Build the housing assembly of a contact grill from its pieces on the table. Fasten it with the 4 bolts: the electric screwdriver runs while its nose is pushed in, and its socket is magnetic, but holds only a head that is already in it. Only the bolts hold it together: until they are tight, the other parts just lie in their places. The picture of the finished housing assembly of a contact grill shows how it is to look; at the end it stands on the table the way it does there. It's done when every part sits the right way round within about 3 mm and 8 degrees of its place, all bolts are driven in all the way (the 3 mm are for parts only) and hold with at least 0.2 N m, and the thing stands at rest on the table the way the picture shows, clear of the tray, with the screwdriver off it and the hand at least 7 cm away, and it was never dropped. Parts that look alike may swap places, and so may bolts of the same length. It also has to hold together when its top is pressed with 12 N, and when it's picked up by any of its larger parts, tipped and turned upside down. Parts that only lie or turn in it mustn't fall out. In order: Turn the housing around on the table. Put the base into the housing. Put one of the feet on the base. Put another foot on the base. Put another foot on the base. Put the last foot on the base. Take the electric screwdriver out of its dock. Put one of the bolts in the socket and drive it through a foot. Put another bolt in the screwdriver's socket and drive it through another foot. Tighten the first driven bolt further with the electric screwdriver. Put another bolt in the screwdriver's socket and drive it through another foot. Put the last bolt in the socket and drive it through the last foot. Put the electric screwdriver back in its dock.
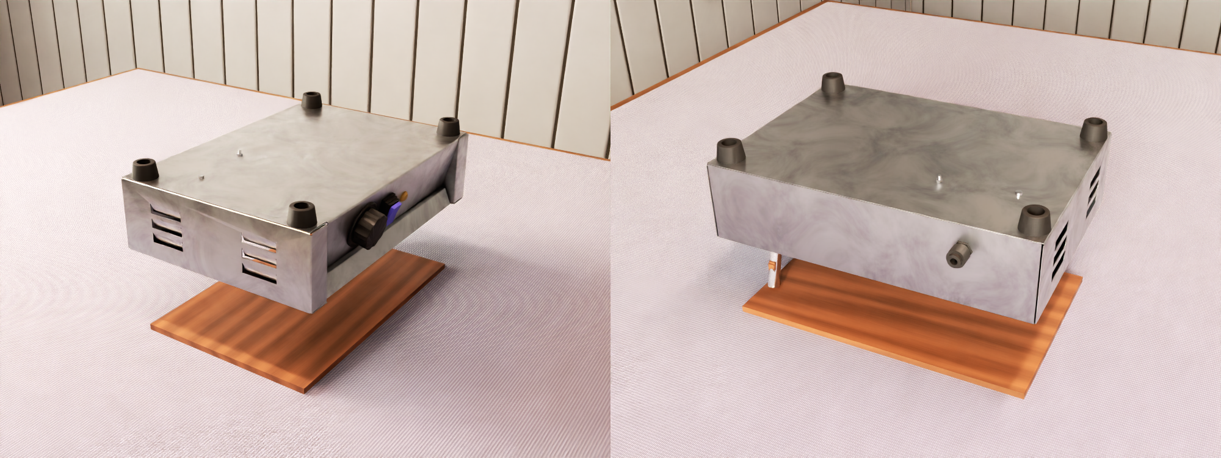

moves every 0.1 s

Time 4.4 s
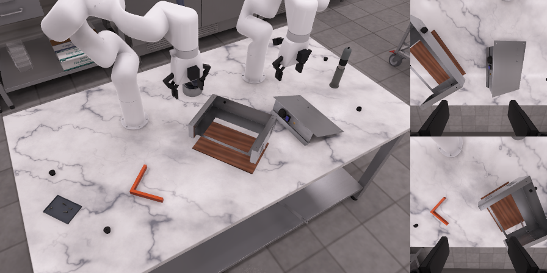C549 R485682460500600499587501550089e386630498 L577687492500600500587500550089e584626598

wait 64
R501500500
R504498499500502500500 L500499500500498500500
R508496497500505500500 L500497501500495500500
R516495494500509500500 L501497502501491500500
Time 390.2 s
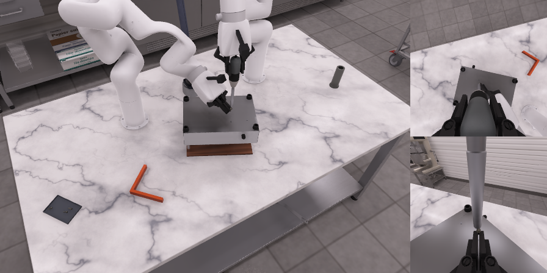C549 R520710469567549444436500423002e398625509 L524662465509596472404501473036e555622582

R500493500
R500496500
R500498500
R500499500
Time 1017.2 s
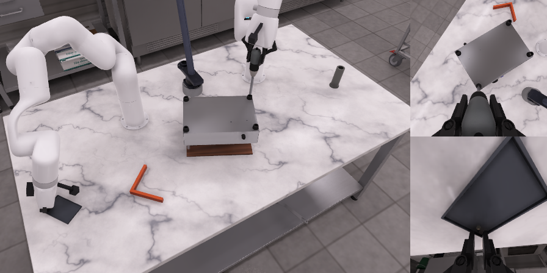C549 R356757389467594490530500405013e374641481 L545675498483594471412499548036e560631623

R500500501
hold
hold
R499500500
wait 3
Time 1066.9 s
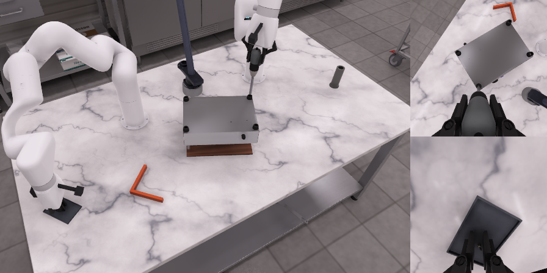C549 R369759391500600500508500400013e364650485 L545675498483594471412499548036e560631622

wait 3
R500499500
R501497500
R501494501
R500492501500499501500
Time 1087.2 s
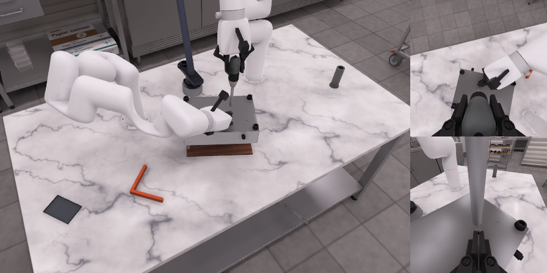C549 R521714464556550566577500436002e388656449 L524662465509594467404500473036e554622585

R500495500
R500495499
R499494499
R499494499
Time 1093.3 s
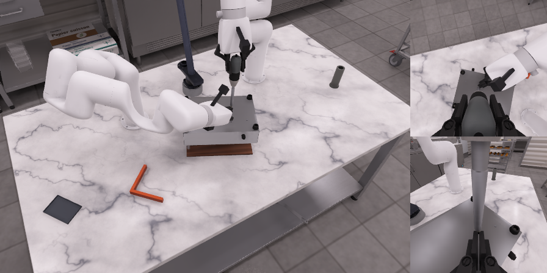C549 R521707463556549566577499436002e387655451 L524661465509594467404499473036e554622585

hold
L499500499
L499500499
L500500500
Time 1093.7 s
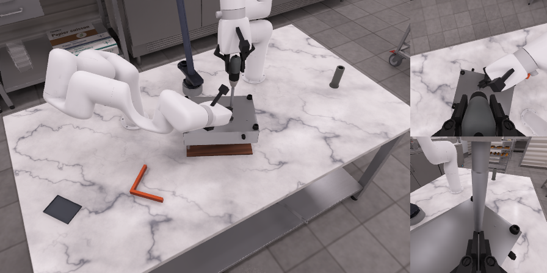C549 R521707463556549566577499436002e387655451 L524661465509594467404500473036e554622584

hold
hold
hold
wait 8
L500500501500504500500
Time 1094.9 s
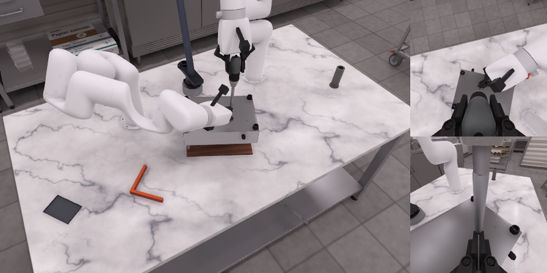C549 R521707463556549566577499436002e387655451 L524661465509594467404499473036e554622585

L500500501500508500500
L500500500501510500500
L500500500501510500500
L500501500501510500500
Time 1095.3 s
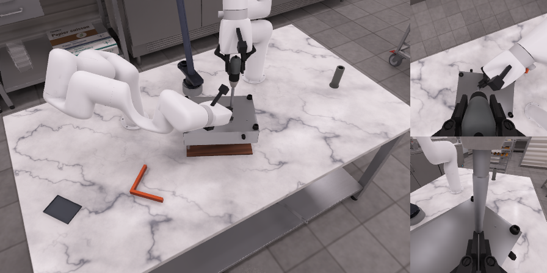C549 R521707463556549566577499436002e387655451 L524661465505594466401500485036e554622586

L500501501500510500500
L500501501501510500500
L500501501501510500500
L500501500501511500500
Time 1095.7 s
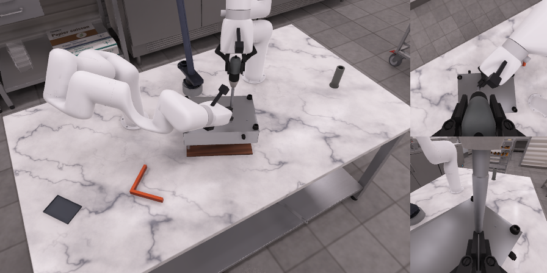C549 R521707463556550566577499436002e387655451 L524662465499594466400500502036e555622588

L500501500501510500500
L500501500501506500500
hold
hold
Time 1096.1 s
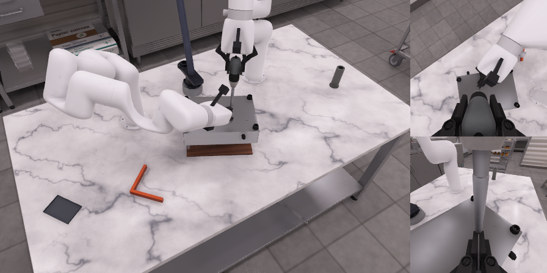C549 R521708463556550566577499436002e387655451 L524662465495594466401499511036e555622588

hold
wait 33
R500500500
R500501500500500500514
R500501500500500500507
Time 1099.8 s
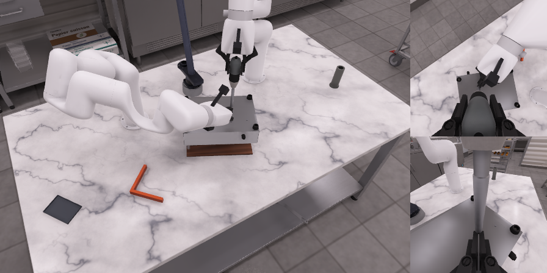C549 R521708463556550566577499436002e387655451 L524662465496594466401499511036e555622588

hold
hold
R499502500
R498503499
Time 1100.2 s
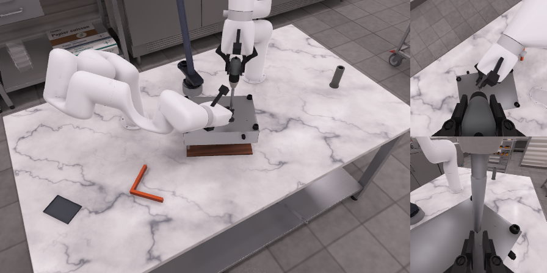C549 R521708463556550566577499436013e387655451 L524662465495594467401499511036e555622587

R497504498
R498503498
R499502499
hold
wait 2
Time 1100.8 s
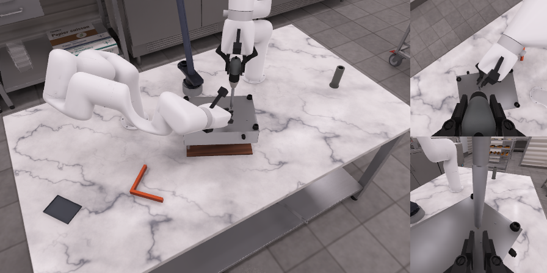C549 R520709462556550566577499436013e387656451 L524662465495594467401499511036e555622587

hold
hold
hold
hold
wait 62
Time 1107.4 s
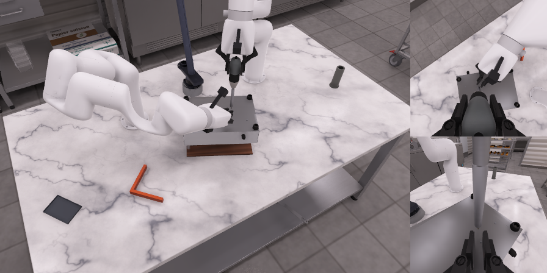C549 R520709462556550566577499436013e387656451 L524662465495594467401499511036e555622587

R498500497
R495499493
R490498485
R485498478
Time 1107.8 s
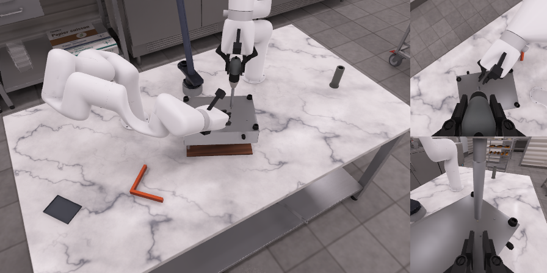C549 R517709458556550566577499436013e385656451 L524662465495594467401499511036e555622587

R483495472 L496498500499501500500
R483491471 L491498499500502500500
R485487470 L481498496500503500500
R488485469 L473500492500504500500
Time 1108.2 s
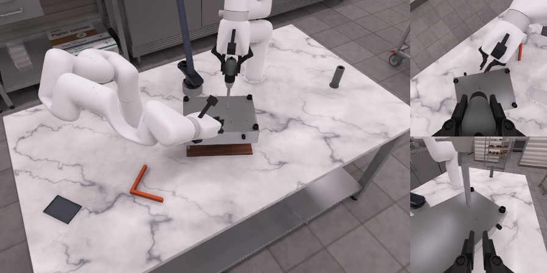C549 R511704445556550566576499435013e382657453 L519662463494594466401499514036e555622585

R491482468 L462503490500506500500
R493479467 L456507489500506500500
R495480471 L454510489500506500500
R497484478 L456509489499506500500
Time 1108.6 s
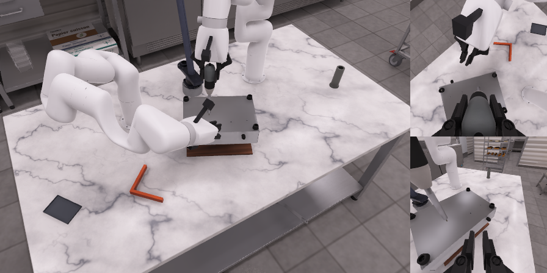C549 R508697433556550566576499435013e384657451 L503665459492594467402499522036e556623574

R498489486 L457511490500506500500
R500494492 L459513492500506500500
R501498498 L466512493499505500500
R500499499 L472510495499505501500
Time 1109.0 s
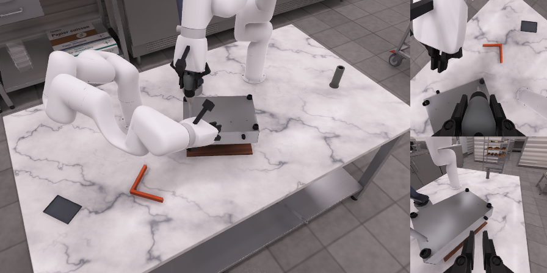C549 R508694429556550566577499436013e386657450 L484671455490594468405500531036e554627561

L482507496
L491505497500502500500
hold
L499499499
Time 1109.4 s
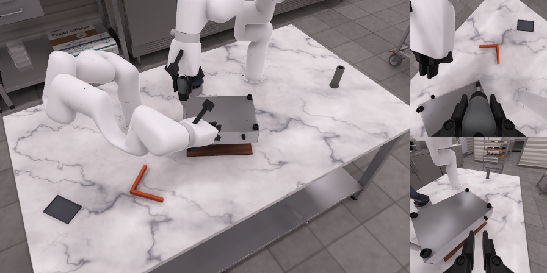C549 R508694429556550566577499436013e386657450 L481673454489594468406500533036e553628557

hold
hold
hold
hold
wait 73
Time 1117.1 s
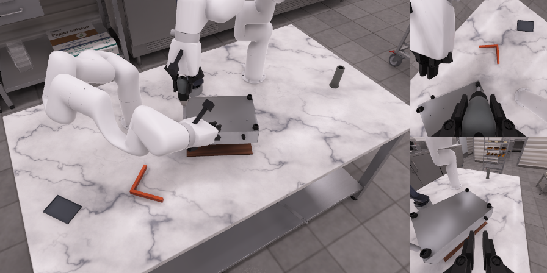C549 R508694429556550566577499436013e386657450 L481673453489594468406500533036e553628557

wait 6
L501501499
L501503498
L502504496
L501503496
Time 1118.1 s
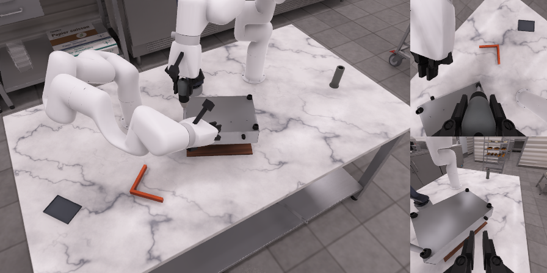C549 R508694429556550566577499436013e386657450 L481674453489594468406500533036e553629556

L501502497
L500502499
L500503499
L500503499
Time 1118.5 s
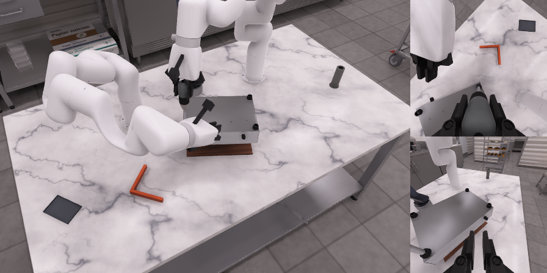C549 R508694429556550566577499436013e386657450 L481676451489594468406500533036e553629555

L500502499
L500501500
L500501501
L500501501
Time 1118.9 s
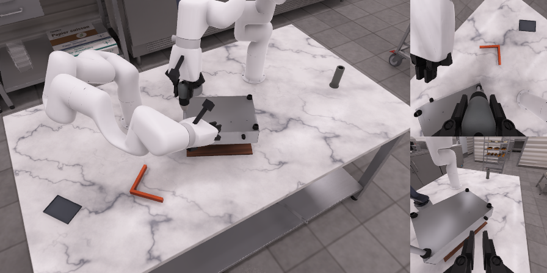C549 R508694429556550566577499436013e386657450 L481677451489594468406500533036e554629555

L500499500
hold
hold
hold
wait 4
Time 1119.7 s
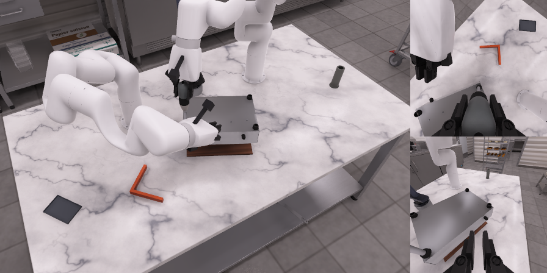C549 R508694429556550566577499436013e386657450 L481677451489594468406500533036e554629555

L499500501
L499500502
L499500503
hold
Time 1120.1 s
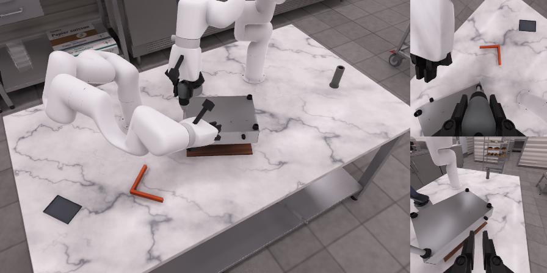C549 R508694429556550566577499436013e386657450 L481677452489594468406500533036e553629556

hold
L500501499
hold
L500500501
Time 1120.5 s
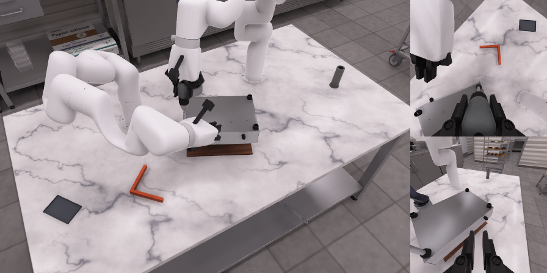C549 R508694429556550566577499436013e386657450 L481677452489594468406500533036e553629555

hold
L500500503
hold
L500500500
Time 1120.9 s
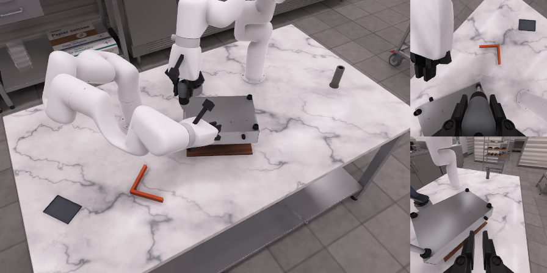C549 R508694429556550566577499436013e386657450 L481677452489594468406500533036e554628556

L499500498
hold
L499499499
hold
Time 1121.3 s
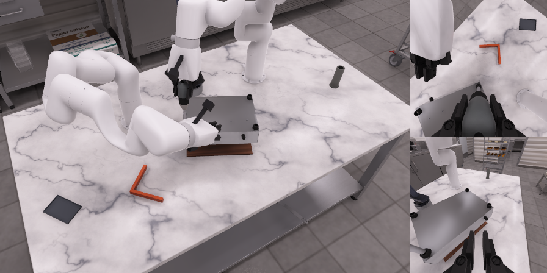C549 R508694429556550566577499436013e386657450 L481677452489594469406500533036e553629555

L501499500
hold
L501499500
hold
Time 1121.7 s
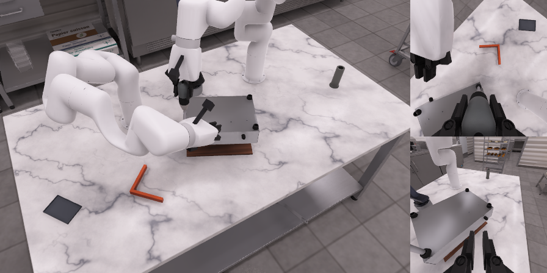C549 R508694429556550566577499436013e386657450 L481677452489594468406500533036e554629556

L499498500
hold
hold
hold
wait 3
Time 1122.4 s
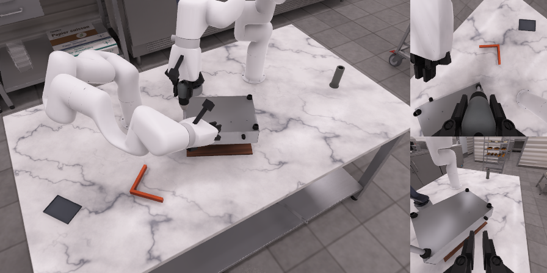C549 R508694429556550566577499436013e386657450 L481677452489594468406500533036e553629556

Le496499505
hold
hold
L502500500
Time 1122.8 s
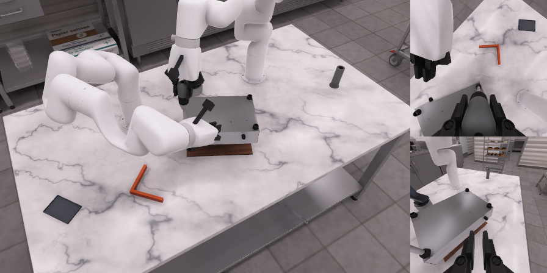C549 R508694429556550566577499436013e386657450 L481677452489594468406500533036e552629557

hold
L501501500
L500501500
L500501500
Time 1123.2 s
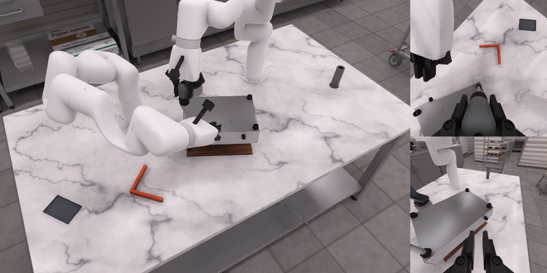C549 R508694429556550566577499436013e386657450 L481677452489594468406500533036e552628557

L500500500
L500500500
L500500500
L500501500
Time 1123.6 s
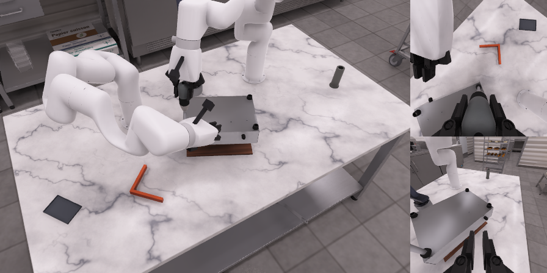C549 R508694429556550566577499436013e386657450 L481678452489594468406500533036e552628557

L500501500
L500501500
hold
hold
hold
L500499500
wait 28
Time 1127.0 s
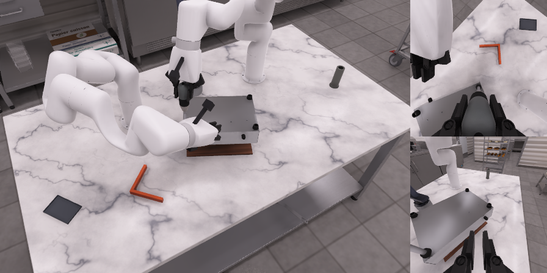C549 R508694429556550566577499436013e386657450 L481678452489594468406500533036e552629557

hold
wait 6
L500502501
L500505501
L501509501
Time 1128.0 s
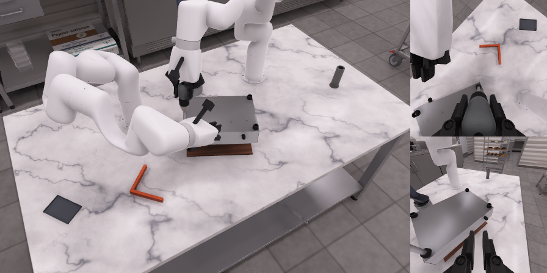C549 R508694429556550566577499436013e386657450 L481679452489594468406500533036e552628557

L501510501
L501508501
hold
hold
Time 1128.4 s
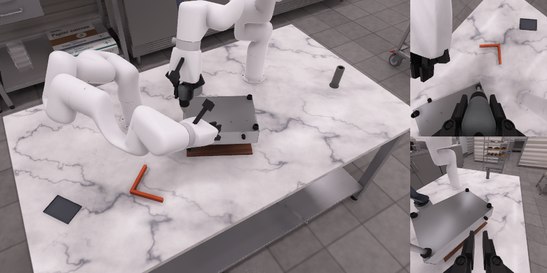C549 R508694429556550566577499436013e386657450 L481679452489594467406500533036e553628558

hold
L501507501
hold
L501508501
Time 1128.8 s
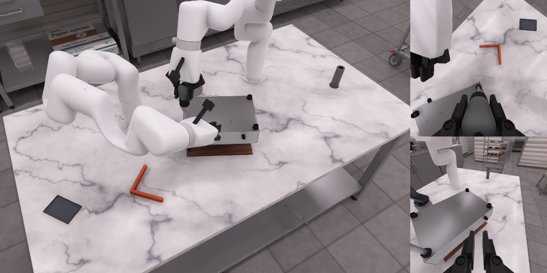C549 R508694429556550566577499436013e386657450 L481679452488594467406500533036e553628558

hold
L500507500
hold
L500508500
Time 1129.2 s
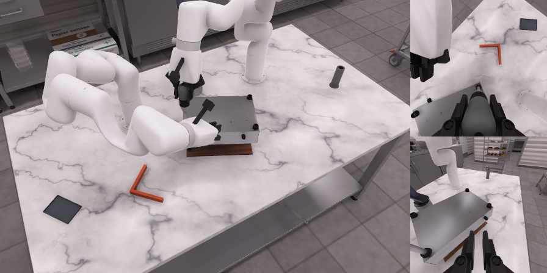C549 R508694429556550566577499436013e386657450 L481680452489594467406500533036e553628558

L501508500
hold
hold
L502507501
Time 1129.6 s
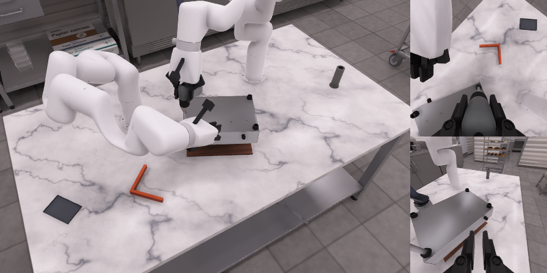C549 R508694429556550566577499436013e386657450 L481680452488594468406500533036e553628558

L501507502
hold
hold
L500508501
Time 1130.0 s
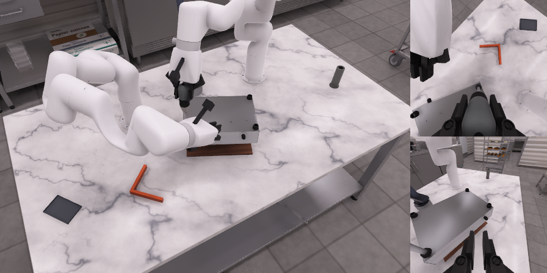C549 R508694429556550566577499436013e386657450 L481680453488594467406500533036e553628558

hold
L500508500
hold
L501507500
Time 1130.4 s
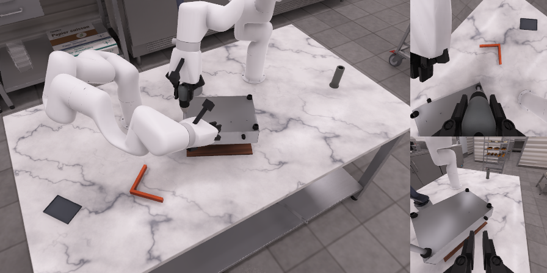C549 R508694429556550566577499436013e386657450 L481680452489594467406500533036e553628558

hold
hold
hold
hold
